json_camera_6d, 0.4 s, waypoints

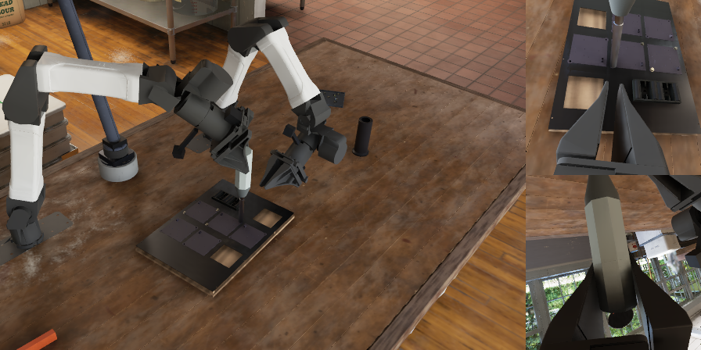R -39 -24 1158, 75 50 43, 5 -70 72, 34. L 6 20 1295, -58 78 -23, -76 -42 50, 12. Camera 883, 4 -80 -60
{"right": {"position": [-0.039, -0.024, 1.158], "rotation": [-0.660, 0.515, 0.547, 0.052, -0.695, 0.717], "gripper": 0.034}, "left": {"position": [0.006, 0.020, 1.295], "rotation": [-0.294, -0.469, -0.833, -0.759, -0.415, 0.502], "gripper": 0.012}}

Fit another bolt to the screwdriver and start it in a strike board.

{"right": {"position": [-0.035, 0.009, 1.131], "rotation": [-0.677, 0.358, 0.643, 0.069, -0.839, 0.539], "gripper": 0.024}, "left": {"position": [0.006, 0.020, 1.295], "rotation": [-0.294, -0.469, -0.833, -0.758, -0.416, 0.502], "gripper": 0.012}}
